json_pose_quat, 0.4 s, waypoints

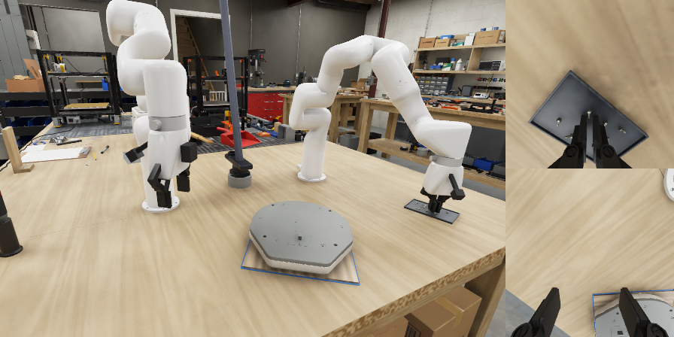R 390 -330 190, 0 0 -100, -76 65 1, 76. L 504 512 33, 0 0 -100, -54 -84 0, 8. Camera 978 -419 456, -84 41 -34, 43 90 2
{"right": {"position": [0.390, -0.330, 0.190], "rotation": [0.002, 0.421, -0.907, -0.002], "gripper": 0.076}, "left": {"position": [0.504, 0.512, 0.033], "rotation": [0.000, 0.960, -0.280, -0.001], "gripper": 0.008}}

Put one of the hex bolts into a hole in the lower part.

{"left": {"position": [0.503, 0.513, 0.026], "rotation": [0.000, 0.960, -0.280, -0.002], "gripper": 0.009}}
